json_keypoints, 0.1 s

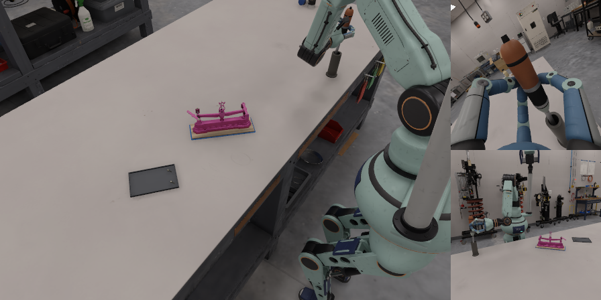R 377 -479 221, -1 -100 0, -50 1 -87, 20, tips 0 -16 140, 23 16 144, -10 -2 137. Base. Camera -14 779 836, 42 -55 -73, -80 -60 -1
{"arm": {"points": [378.1, -359.3, 221.5, 386.5, -479.5, 238.6, 366.6, -479.2, 204.3], "thumb": [0.0, -15.6, 140.2], "index": [22.6, 16.0, 144.5], "middle": [-10.1, -1.6, 136.9]}, "base": [0.0, 0.0, 0.000]}

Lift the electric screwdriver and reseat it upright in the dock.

{"arm": {"points": [378.0, -359.3, 222.0, 382.8, -479.4, 232.9, 370.1, -479.2, 211.2], "thumb": [0.0, -5.1, 134.5], "index": [-8.4, -9.0, 120.5], "middle": [5.9, 5.4, 131.9]}, "base": [0.0, 0.1, 0.000]}
